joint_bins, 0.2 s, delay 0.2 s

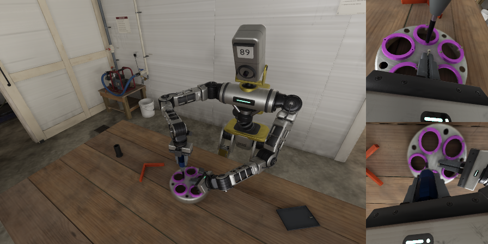R joints 86 39 -87 93 87 -90 39, 479 -176 170, 1 0 -100, -25 97 0, 33. L joints 32 -6 -28 63 65 -71 107, 475 -123 49, -3 -85 -52, -100 3 -1, 2. Torso joints 402. Base. Camera 1021 246 854, -68 -50 -54, -55 83 -7

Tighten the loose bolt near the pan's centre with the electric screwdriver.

128 129 128 129 128 128 128 54 128 128 128 128 128 128 128 0 128 128 128 128
